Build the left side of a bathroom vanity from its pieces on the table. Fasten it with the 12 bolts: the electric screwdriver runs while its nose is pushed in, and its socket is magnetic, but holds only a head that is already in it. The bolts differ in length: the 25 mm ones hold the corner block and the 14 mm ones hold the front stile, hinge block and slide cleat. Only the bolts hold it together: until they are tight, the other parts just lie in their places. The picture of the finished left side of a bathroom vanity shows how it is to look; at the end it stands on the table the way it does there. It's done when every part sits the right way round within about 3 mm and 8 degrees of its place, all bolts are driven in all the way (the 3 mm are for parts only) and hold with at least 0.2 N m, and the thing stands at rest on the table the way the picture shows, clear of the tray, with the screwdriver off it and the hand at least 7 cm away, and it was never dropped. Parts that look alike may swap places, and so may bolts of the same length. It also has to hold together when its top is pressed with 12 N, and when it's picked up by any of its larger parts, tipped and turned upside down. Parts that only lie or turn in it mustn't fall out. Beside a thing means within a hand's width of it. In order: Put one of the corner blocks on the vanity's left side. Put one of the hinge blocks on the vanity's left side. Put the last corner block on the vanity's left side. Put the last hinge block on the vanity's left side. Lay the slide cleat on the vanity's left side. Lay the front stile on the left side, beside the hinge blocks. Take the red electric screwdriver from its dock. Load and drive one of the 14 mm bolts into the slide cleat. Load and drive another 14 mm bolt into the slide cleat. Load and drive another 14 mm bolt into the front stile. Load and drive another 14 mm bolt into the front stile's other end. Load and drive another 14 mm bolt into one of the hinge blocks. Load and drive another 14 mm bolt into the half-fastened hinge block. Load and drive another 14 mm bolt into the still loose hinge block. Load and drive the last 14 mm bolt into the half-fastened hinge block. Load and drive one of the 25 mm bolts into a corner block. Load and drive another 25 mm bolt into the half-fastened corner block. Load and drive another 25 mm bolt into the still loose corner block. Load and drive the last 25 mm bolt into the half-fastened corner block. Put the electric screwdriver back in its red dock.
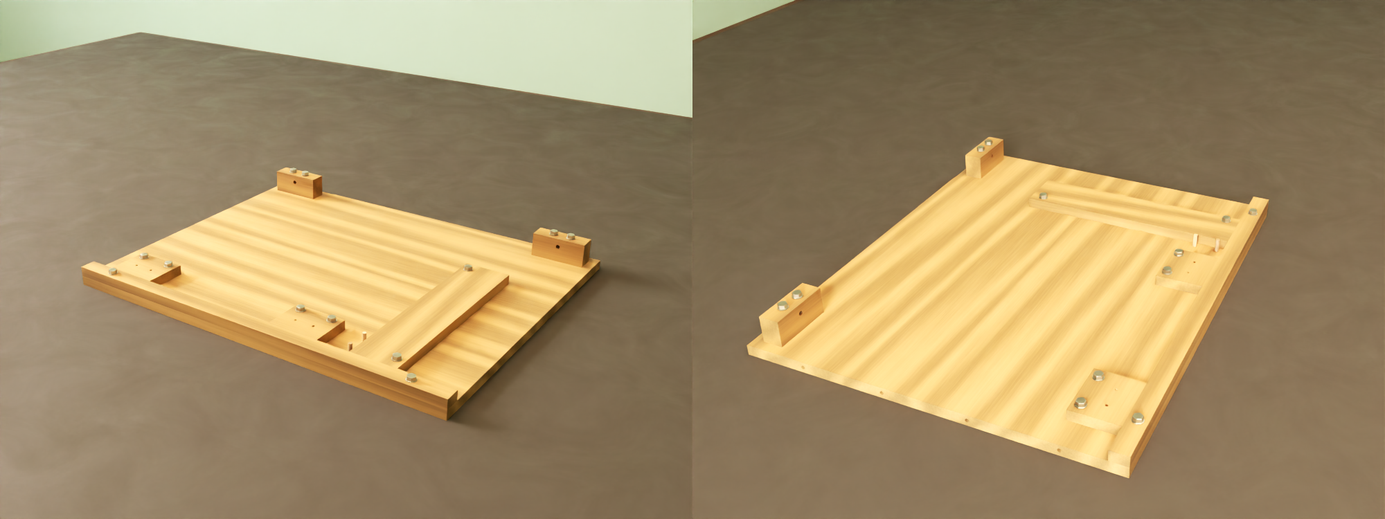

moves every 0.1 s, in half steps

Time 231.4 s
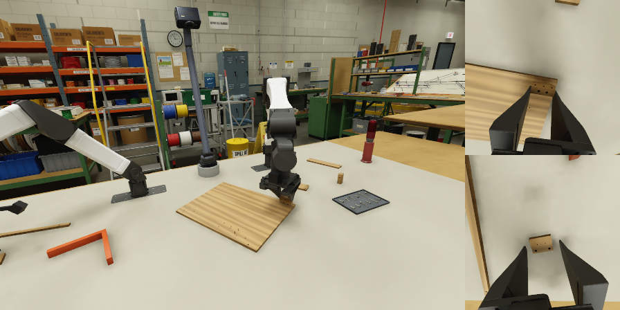C519 R347597354502600502562501421060 L538593403497600499577501436040

R497512503501500502500
hold
hold
R496500501500500500460
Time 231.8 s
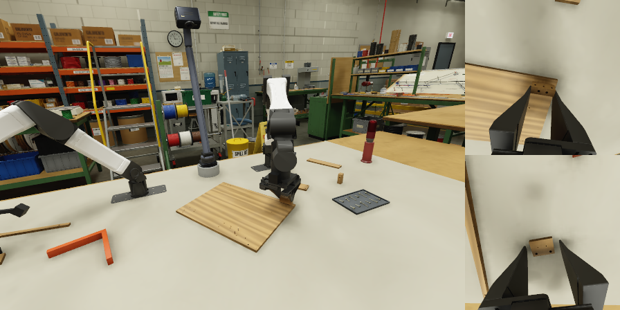C519 R347598354501600502562501421060 L538593403497600499577501436040

R496502501500500500460
R496502501501500502460
R496500501501500502490
R497502503500500500490
R498502501500500500490
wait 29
L503506501503500501500
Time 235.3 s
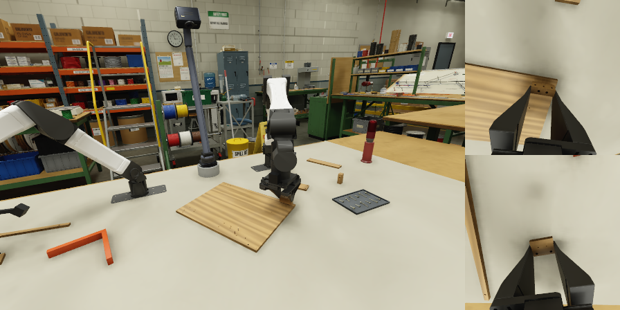C519 R347598354501600502562501421038 L538593403497600499577501436040

L501508502503498501500
L501510502
L501510502
L501510502
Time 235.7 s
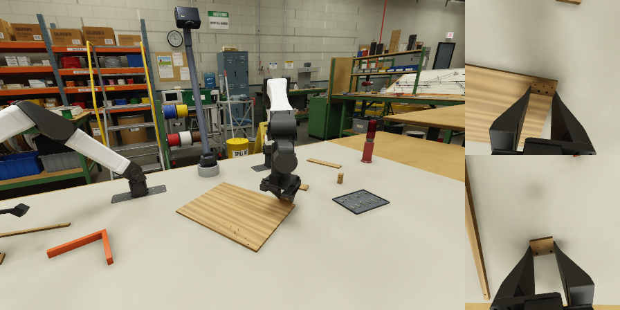C519 R347598354501600502562501421038 L538595403497600499578502437040

L503510503
L501514504503500501500
L500518506
L502520506504500501500
L503524508
hold
L503524508
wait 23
L502518506
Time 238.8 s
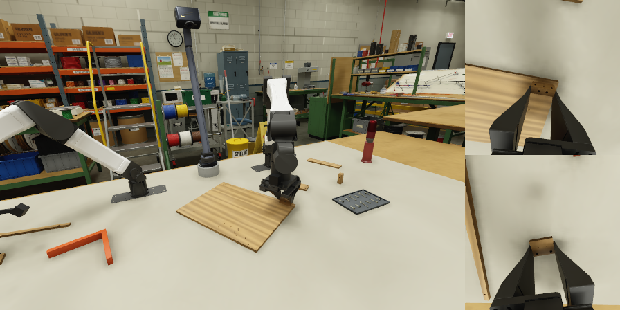C519 R347598354501600502562501421038 L538595403496600499577502437040

L501506504504500499514
L501502502501500497513
L503502501
hold
hold
hold
hold
L500502500
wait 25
R498498501 L500500500
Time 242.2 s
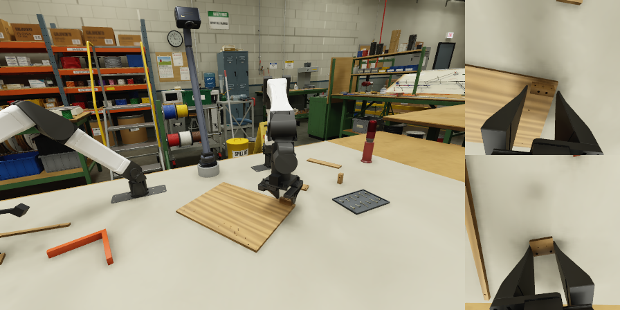C519 R347598354501600502562501421038 L538595403497600499577502437053

R500488500 L500490500
R501476497499496503500 L502480499499498498500
R509466491499490503500 L506468500
R528460484498480501500 L515460501497494499500
